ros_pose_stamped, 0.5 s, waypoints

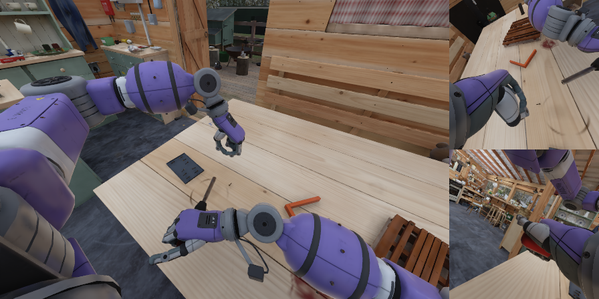R 185 203 93, -41 43 -81, -37 73 57, 0, tips 68 94 79, 22 45 84, 5 40 78, -11 37 71. L 452 247 155, -14 17 -98, -29 93 20, 0, tips 17 -42 106, 19 -52 107, 7 -45 63, -10 -43 56. Base. Head 36 44. Camera 168 48 505, 59 42 -69, 58 -81 0
right_pose: {position: {x: 0.1854, y: 0.2035, z: 0.0930}, orientation: {x: 0.244, y: -0.918, z: -0.272, w: 0.151}}
right_gripper: {position: 0.0000}
right_thumb: {thumb_x: 0.0679, thumb_y: 0.0942, thumb_z: 0.0785}
right_index: {index_x: 0.0218, index_y: 0.0448, index_z: 0.0841}
right_middle: {middle_x: 0.0046, middle_y: 0.0397, middle_z: 0.0779}
right_ring: {ring_x: -0.0114, ring_y: 0.0368, ring_z: 0.0707}
left_pose: {position: {x: 0.4516, y: 0.2473, z: 0.1545}, orientation: {x: 0.154, y: -0.982, z: -0.094, w: 0.056}}
left_gripper: {position: 0.0000}
left_thumb: {thumb_x: 0.0173, thumb_y: -0.0419, thumb_z: 0.1062}
left_index: {index_x: 0.0194, index_y: -0.0517, index_z: 0.1072}
left_middle: {middle_x: 0.0067, middle_y: -0.0448, middle_z: 0.0631}
left_ring: {ring_x: -0.0102, ring_y: -0.0433, ring_z: 0.0559}
base: {forward: 0.0000, left: 0.0000, turn_left: 0.000}
head: {pan: 0.620, tilt: 0.760}

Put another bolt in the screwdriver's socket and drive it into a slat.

right_pose: {position: {x: 0.1857, y: 0.2032, z: 0.0933}, orientation: {x: 0.244, y: -0.919, z: -0.270, w: 0.151}}
right_thumb: {thumb_x: 0.0636, thumb_y: 0.0962, thumb_z: 0.0794}
right_index: {index_x: 0.0213, index_y: 0.0439, index_z: 0.0776}
right_middle: {middle_x: 0.0050, middle_y: 0.0410, middle_z: 0.0704}
right_ring: {ring_x: -0.0115, ring_y: 0.0393, ring_z: 0.0646}
left_pose: {position: {x: 0.4611, y: 0.2220, z: 0.0612}, orientation: {x: 0.086, y: -0.996, z: 0.030, w: -0.001}}
left_thumb: {thumb_x: 0.0176, thumb_y: -0.0355, thumb_z: 0.1069}
left_index: {index_x: 0.0182, index_y: -0.0585, index_z: 0.1081}
left_middle: {middle_x: 0.0067, middle_y: -0.0432, middle_z: 0.0720}
left_ring: {ring_x: -0.0101, ring_y: -0.0398, ring_z: 0.0659}
base: {forward: -0.0004, left: 0.0000, turn_left: 0.000}
head: {pan: 0.619, tilt: 0.759}
